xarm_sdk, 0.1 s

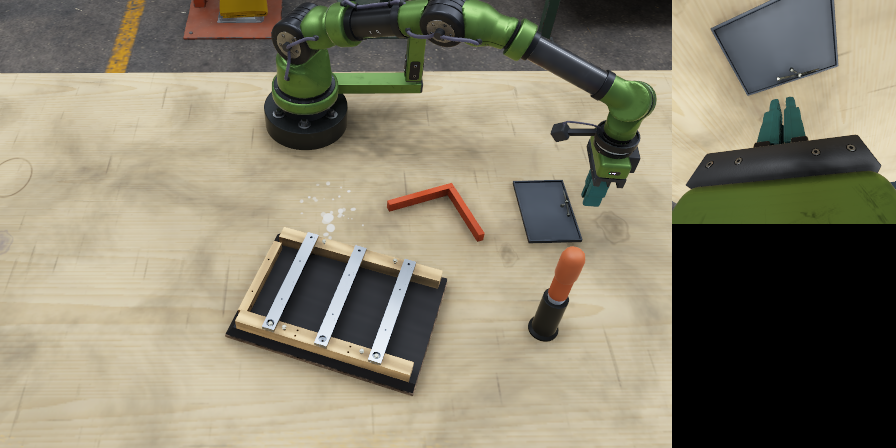R 264 514 57, -1 0 -100, -99 11 1, 9. Camera 1101 52 983, -64 1 -77, 1 100 0
arm.set_servo_cartesian([263.9, 513.6, 57.4, 179.7, -0.2, -96.4])
arm.set_gripper_position(77)

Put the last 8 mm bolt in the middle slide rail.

arm.set_servo_cartesian([263.9, 511.6, 56.4, 179.7, -0.1, -96.3])
arm.set_gripper_position(84)
